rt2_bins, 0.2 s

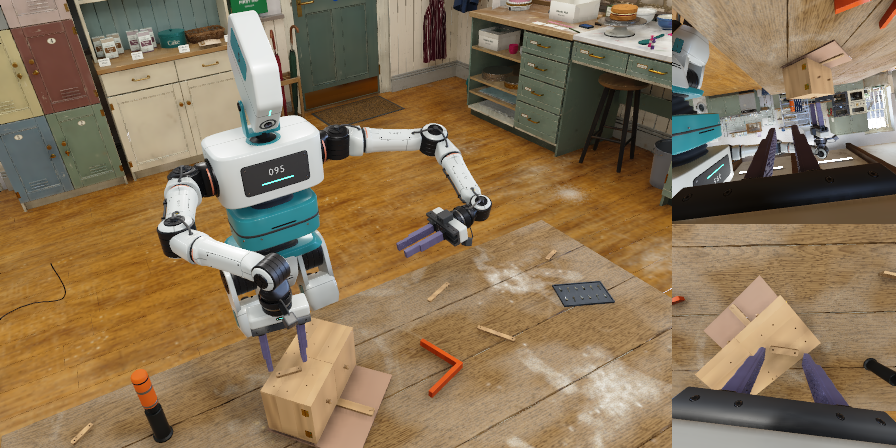R 614 -191 955, -2 0 -100, -17 -99 1, 68. L 450 237 996, -1 -98 -17, 100 -1 0, 28. Base. Camera 1438 -400 1854, -77 34 -55, 45 89 -8

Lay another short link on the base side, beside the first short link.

0 125 122 135 128 128 114 119 128 128 128 128 128 128 199 128 128 128
